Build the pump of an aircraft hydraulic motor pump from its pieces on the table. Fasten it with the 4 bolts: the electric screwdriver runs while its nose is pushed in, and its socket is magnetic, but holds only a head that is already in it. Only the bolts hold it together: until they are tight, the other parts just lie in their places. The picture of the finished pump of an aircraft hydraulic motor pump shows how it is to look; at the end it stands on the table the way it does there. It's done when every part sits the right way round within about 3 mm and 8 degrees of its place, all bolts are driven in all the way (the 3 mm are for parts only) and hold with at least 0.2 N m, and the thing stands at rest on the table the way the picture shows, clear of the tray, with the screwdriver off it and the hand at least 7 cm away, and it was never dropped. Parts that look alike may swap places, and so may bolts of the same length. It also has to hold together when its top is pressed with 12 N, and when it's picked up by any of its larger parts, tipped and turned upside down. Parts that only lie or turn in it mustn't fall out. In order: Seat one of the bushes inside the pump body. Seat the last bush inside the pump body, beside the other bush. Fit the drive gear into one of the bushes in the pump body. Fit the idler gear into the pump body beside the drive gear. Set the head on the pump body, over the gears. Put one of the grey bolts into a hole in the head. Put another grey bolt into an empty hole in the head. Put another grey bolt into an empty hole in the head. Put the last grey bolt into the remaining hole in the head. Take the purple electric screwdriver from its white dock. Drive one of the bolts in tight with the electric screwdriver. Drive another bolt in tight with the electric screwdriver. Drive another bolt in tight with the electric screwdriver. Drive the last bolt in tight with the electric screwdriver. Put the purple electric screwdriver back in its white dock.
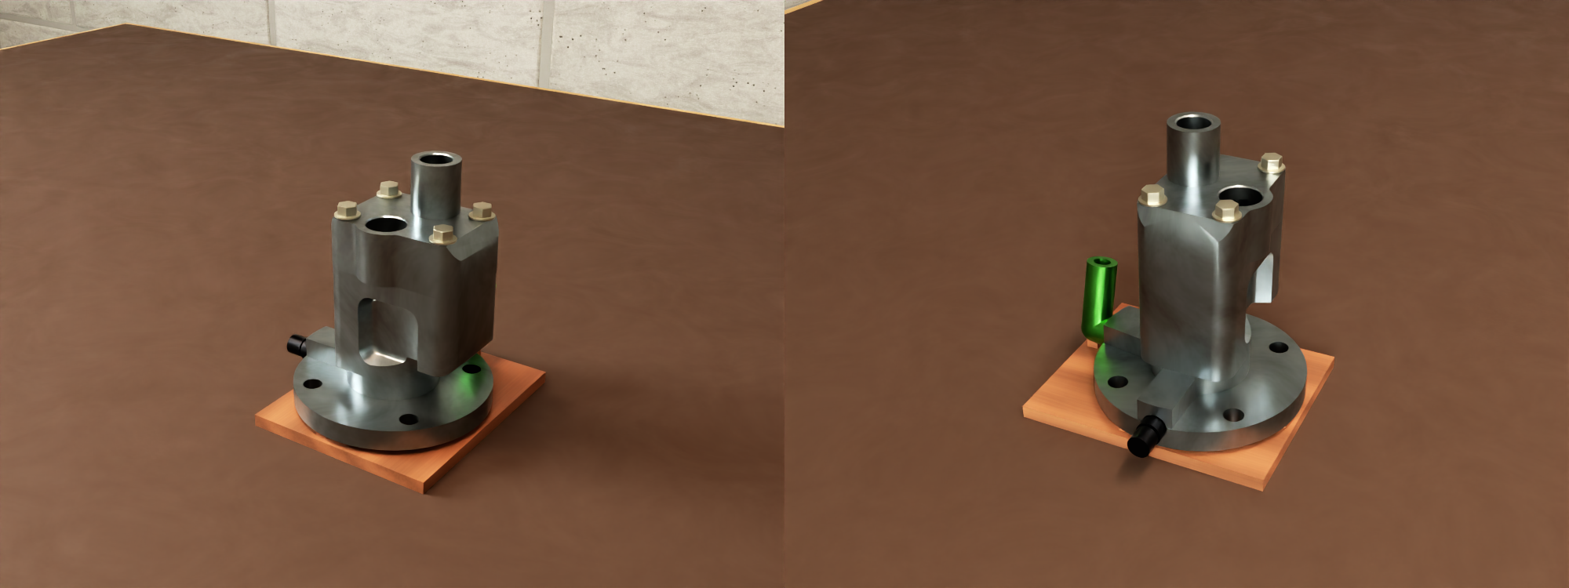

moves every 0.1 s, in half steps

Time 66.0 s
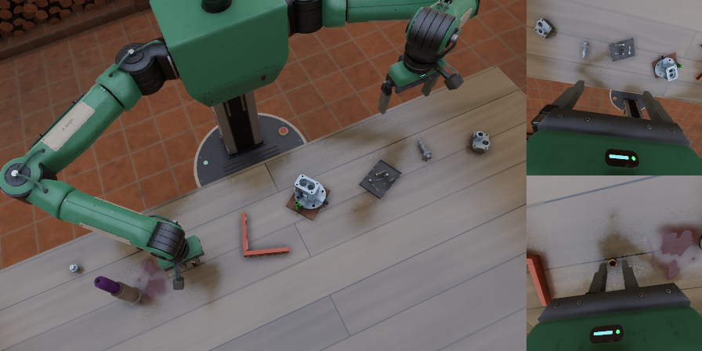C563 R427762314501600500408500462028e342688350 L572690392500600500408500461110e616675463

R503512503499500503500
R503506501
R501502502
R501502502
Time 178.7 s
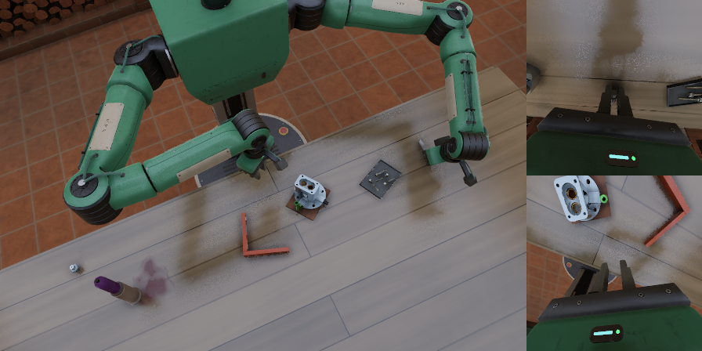C563 R479733370500600500447500415022e395673330 L609763392491592538403500476011e615694464

L486428497490510513500
L473414492482514519500
L458406488475518524500
L440410482473522527500e504478520
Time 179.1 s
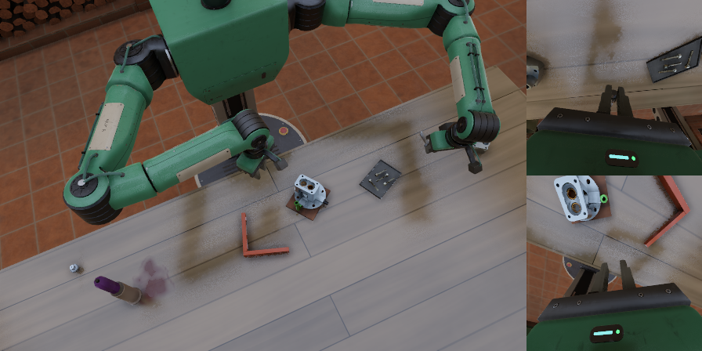C563 R479733370500600500447500415022e395673330 L603745391482595527402485487011e616690469

L424416476469524529500
L409428472463524529500
L401440473458526529500
L395454474455526528500
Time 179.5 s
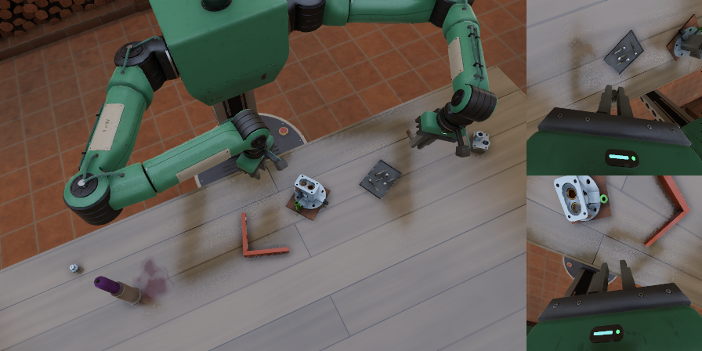C563 R479733370500600500447500415022e395674330 L586730385466594506407466511011e617688473

L391462471454528524500e499504513
L391466469451526523500
L386472469448526520500
L384480470447524519500
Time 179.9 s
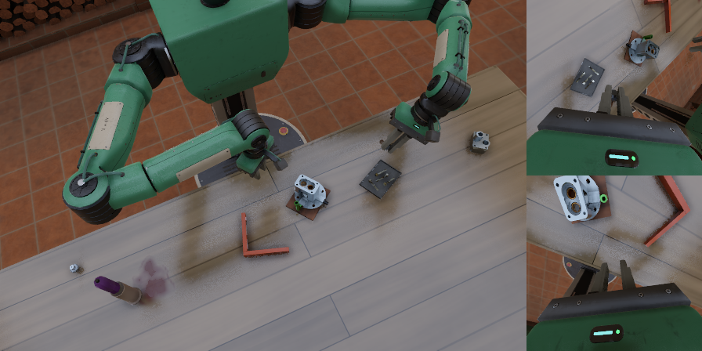C563 R479733370500600500447500415022e395673330 L563723379450585483418461542011e617690476

L384482470445522515500e498518496
L386488469446520512500
L389494470448516510500
L391496469451514508500
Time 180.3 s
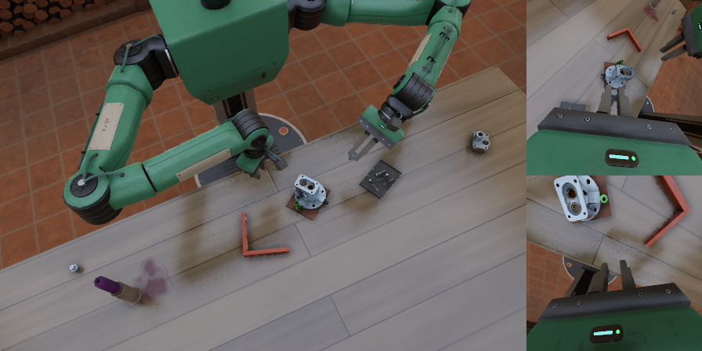C563 R479733370500600500447500415022e395673330 L540721372439570461429475566011e616694475

L390496467452512505500e492532456
L395504469458510503500
L406518475464508503500
L430528485475504502500
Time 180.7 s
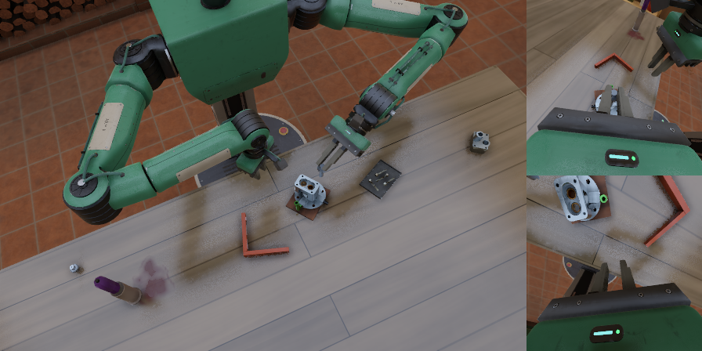C563 R479733370500600500447500415022e395673330 L519722366434554447435496576011e614701466

L457530492486502502500
L479526496
L493516499497500499500
L496506502
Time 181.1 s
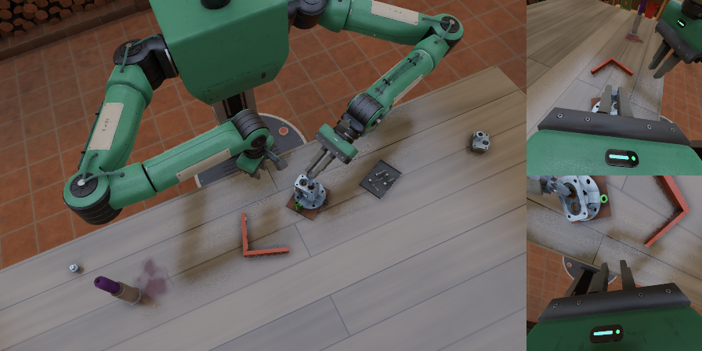C563 R479733370500600500447500415022e395673330 L513727364433550445436500577011e613706463

hold
hold
hold
L498500501
hold
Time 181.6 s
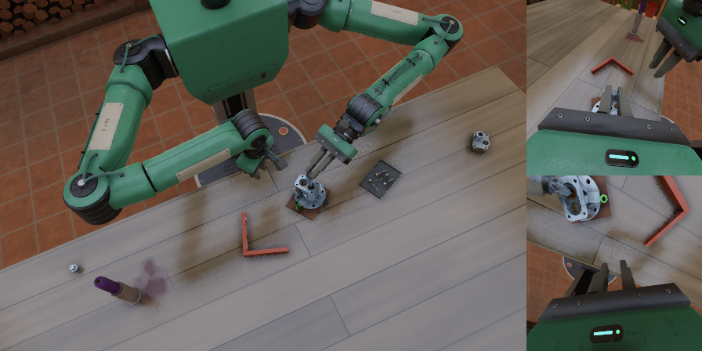C563 R479733370500600500447500415022e395673330 L513728364434550444436500577011e613706463

hold
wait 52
L498500501500502500500
L498504501499506503500
L498508501499508503500
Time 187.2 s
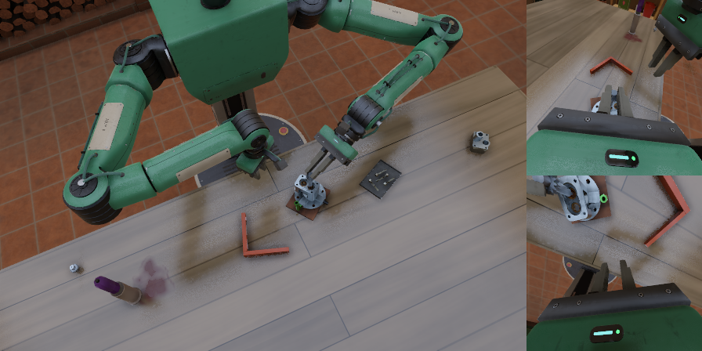C563 R479733370500600500447500415022e395673330 L513729364431549446438500579011e613707463

L501510502500508500500
L499510503
L499508503500502500500
L498506501e500498496
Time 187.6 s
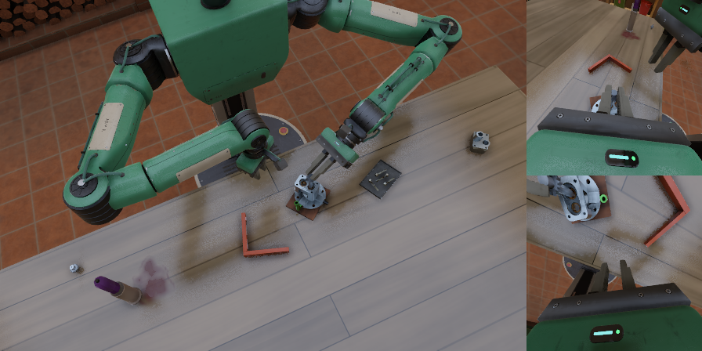C563 R479733370500600500447500415022e395673330 L514731364430549449441500581011e613707463

L498506501
L497506499
L497504499
L498504501
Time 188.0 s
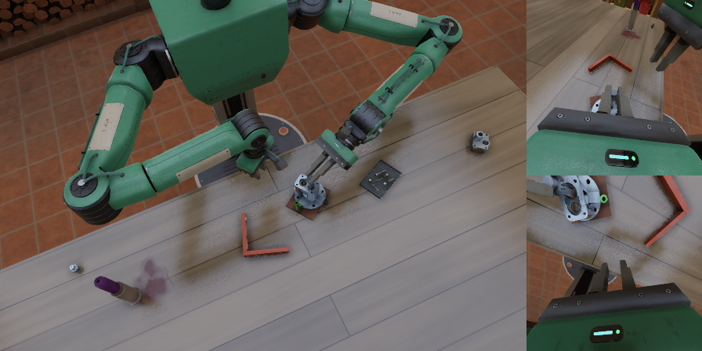C563 R479733370500600500447500415022e395673330 L514732364430549448441500581011e613707463

L498506501
L498506501
L496506502501500497500
L496504500503500497500
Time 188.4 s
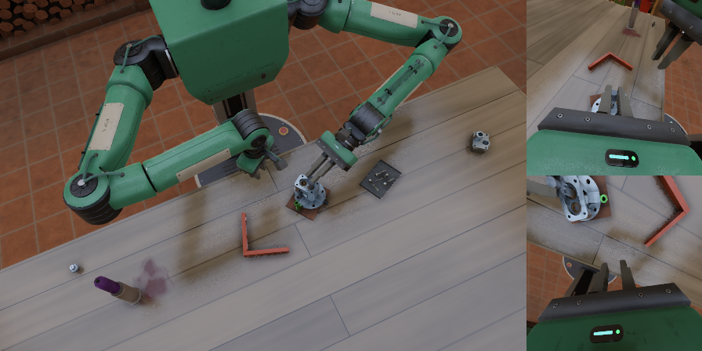C563 R479733370500600500447500415022e395674330 L513734364430550449441500581011e613708463

L493502499504500494500
L495500498503500492500
L496500500501500493500
L498500501500500500500
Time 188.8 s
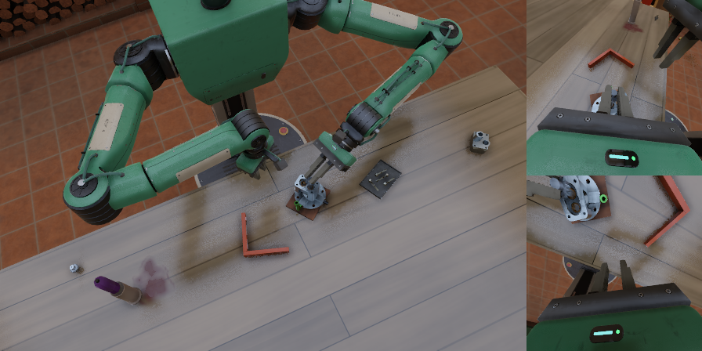C563 R479733370500600500447500415022e395674330 L513735364433554450441501581011e612707460

L502498504497500508500
L505498507494500511500
L505498507492500512500
L504498505492500512500
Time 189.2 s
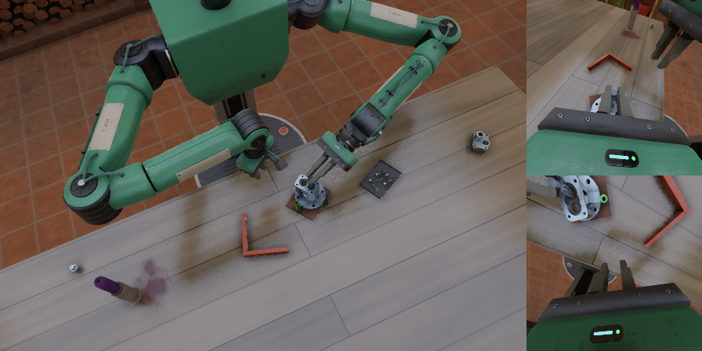C563 R479733370500600500447500415022e395674330 L514735364428547448441499581011e612709464

hold
L498498501500500500500
L493500499503500492500
L490502498506500489500
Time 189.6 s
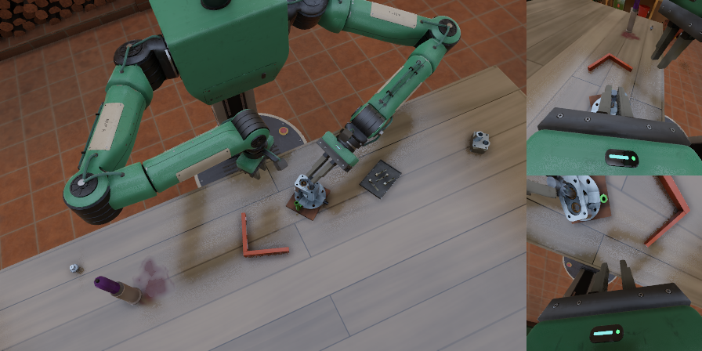C563 R479733370500600500447500415022e395674330 L514735364429548448441500581011e612709464

L489502496507500486500
L489500496506500489500
hold
L498498501500500500500
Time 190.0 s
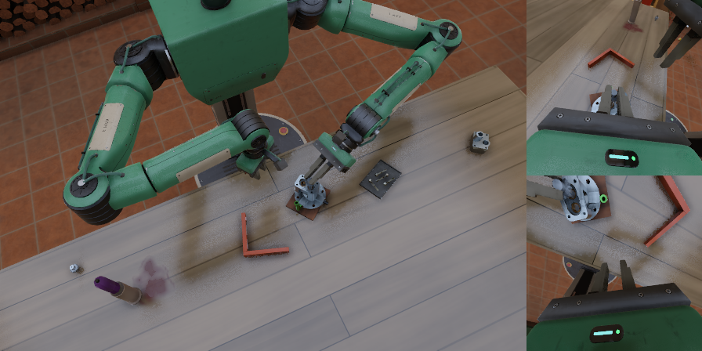C563 R479733370500600500447500415022e395674330 L513736363432554450441500581011e612708460

L502498504496500506500
L502498506495500509500
L502502504496500506500
L499504503
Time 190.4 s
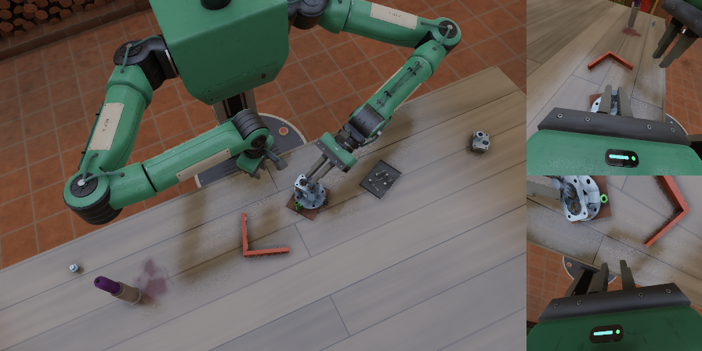C563 R479733370500600500447500415022e395674330 L513736364430549449441500581011e612709463

L496506502
L496508502
L499508503
L499506503
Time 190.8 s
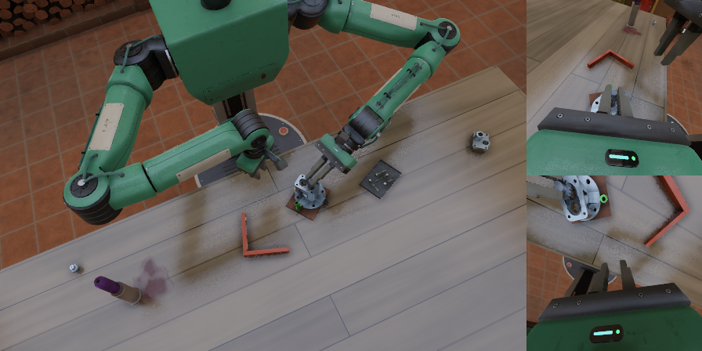C563 R479733370500600500447500415022e395674330 L513738364430549449441500581011e612710463

L498508501e498498496
L498510501
L498508501
L498510501
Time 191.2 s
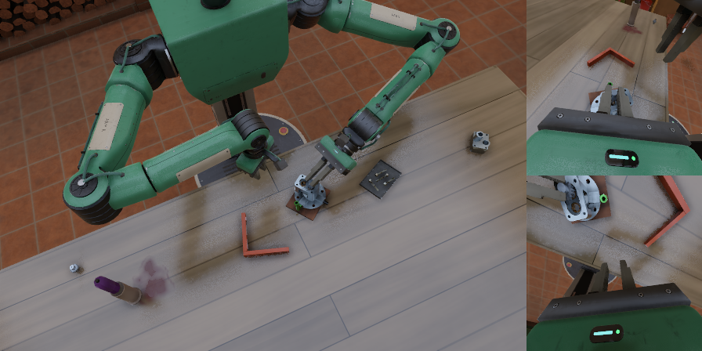C563 R479733370500600500447500415022e395673330 L513740364430549449441500581011e612710463

L497508499
L497510499
L497508499
L497510499
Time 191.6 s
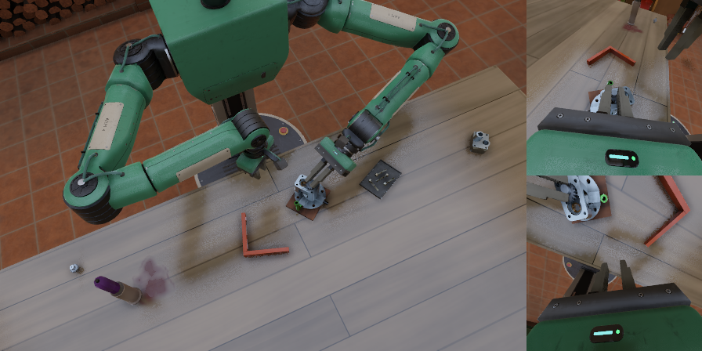C563 R479733370500600500447500415022e395673330 L513742364430549449441500581011e612711463

L498508501
L498510501
L498510501
L498506501
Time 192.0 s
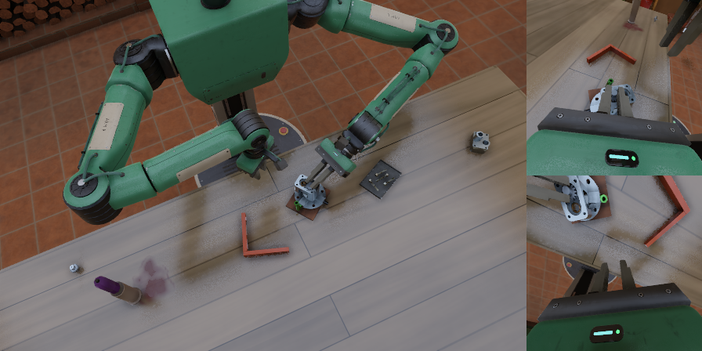C563 R479733370500600500447500415022e395673330 L513744364430549449441500581011e611711463

L498504501
L498502501500500500514
L498500501500500500507
hold
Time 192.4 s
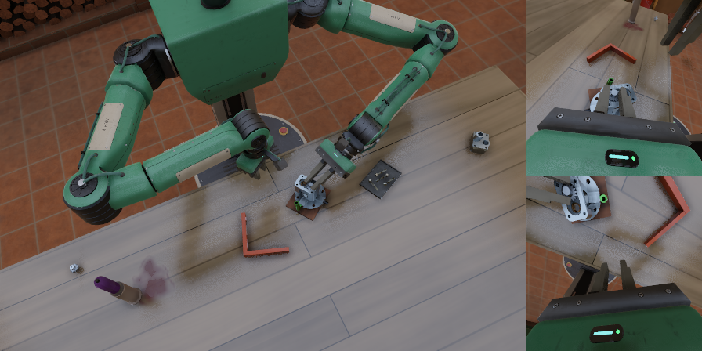C563 R479733370500600500447500415022e395673330 L514744364430549449441499581018e611712463

hold
hold
L498498501
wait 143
R498498501500500500505
R488498497500502500500 L498490501
